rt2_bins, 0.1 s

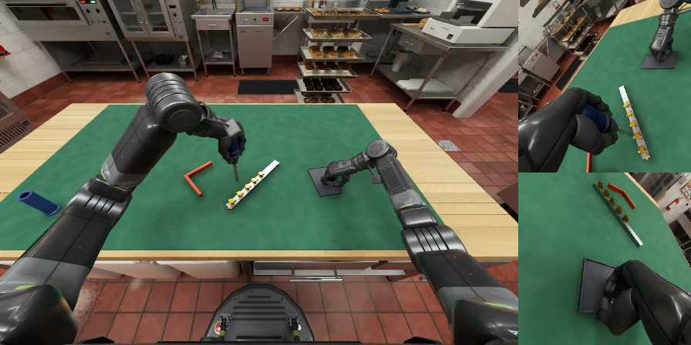R 538 -304 -1, 0 -1 -100, 22 98 -1, 1, tips 18 35 106, 18 59 108, 7 43 74, -9 40 66, -22 39 60. L 461 72 253, 1 -1 -100, -87 50 -1, 24, tips 19 -25 124, 25 -65 125, 6 -65 125, -10 -43 56, -22 -42 50. Base. Head 0 46. Camera 106 -1 589, 65 0 -76, 0 -100 0

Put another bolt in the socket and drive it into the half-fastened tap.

0 128 128 126 128 128 128 250 128 128 128 128 128 128 128 128 128 128 128 128 128 128 128 128 128 128 128 128 128 230 128 128 128 128 128 128 128 128 128 128 128 128 128 128 128 128 128 128 128 128
